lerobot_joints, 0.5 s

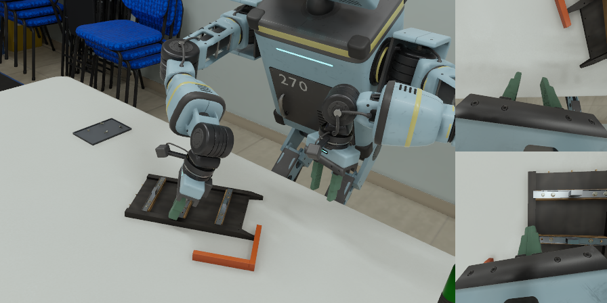R joints 115 0 -100 63 -110 87 -66, 616 -26 791, 23 -27 -94, -75 -66 0, 0. L joints 125 56 -95 129 91 -88 59, 403 226 878, -1 0 -100, -24 -97 0, 40. Torso joints 355. Base. Camera 1243 572 1461, -70 -52 -50, -63 77 8
{"right_j1.pos": 114.9, "right_j2.pos": 0.2, "right_j3.pos": -100.0, "right_j4.pos": 62.6, "right_j5.pos": -109.9, "right_j6.pos": 86.6, "right_j7.pos": -65.8, "right_grip.pos": 0, "left_j1.pos": 124.8, "left_j2.pos": 55.8, "left_j3.pos": -94.7, "left_j4.pos": 128.6, "left_j5.pos": 91.2, "left_j6.pos": -87.6, "left_j7.pos": 58.6, "left_grip.pos": 36, "t1.pos": 355.3, "forward.pos": 0.0, "left.pos": 0.0, "turn_left.pos": 0.0}

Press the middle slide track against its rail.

{"right_j1.pos": 114.7, "right_j2.pos": -0.9, "right_j3.pos": -99.7, "right_j4.pos": 62.3, "right_j5.pos": -109.3, "right_j6.pos": 86.8, "right_j7.pos": -65.2, "right_grip.pos": 0, "left_j1.pos": 124.8, "left_j2.pos": 56.1, "left_j3.pos": -94.7, "left_j4.pos": 128.9, "left_j5.pos": 91.2, "left_j6.pos": -87.6, "left_j7.pos": 58.5, "left_grip.pos": 36, "t1.pos": 355.1, "forward.pos": 0.1, "left.pos": 0.0, "turn_left.pos": 0.0}
